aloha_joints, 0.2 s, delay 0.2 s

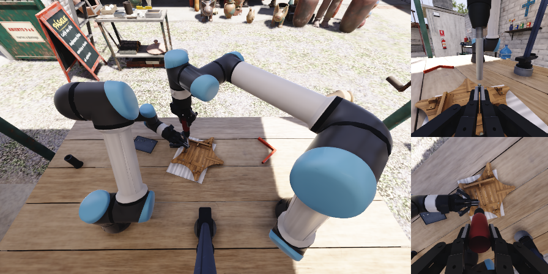R joints 44 14 78 92 89 79, 395 87 316, -2 0 -100, -57 -82 1, 34. L joints -2 32 110 59 37 5, 407 107 97, -57 -82 -7, -82 57 0, 2. Camera -87 -1 855, 59 0 -81, -1 -100 0
[-0.039, 0.564, 1.919, 1.030, 0.650, 0.093, 0.02, 0.760, 0.249, 1.368, 1.606, 1.560, 1.372, 0.40]

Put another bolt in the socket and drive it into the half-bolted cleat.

[-0.039, 0.564, 1.919, 1.030, 0.650, 0.093, 0.00, 0.760, 0.251, 1.399, 1.640, 1.560, 1.371, 0.00]
